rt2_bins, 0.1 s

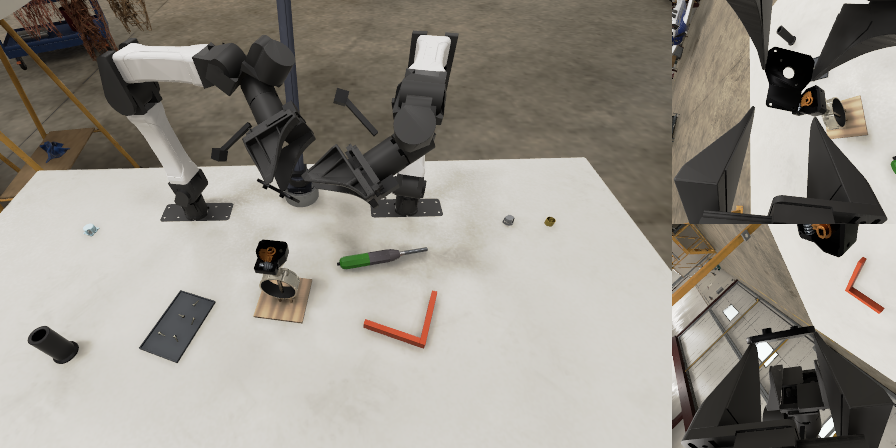R 286 4 308, 80 41 -44, -55 23 -80, 58. L 296 76 321, 31 -84 -45, -57 21 -79, 58. Camera 752 130 717, -66 -3 -75, -1 100 -3

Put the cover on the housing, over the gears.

0 128 127 127 131 130 125 73 131 128 127 126 130 128 56
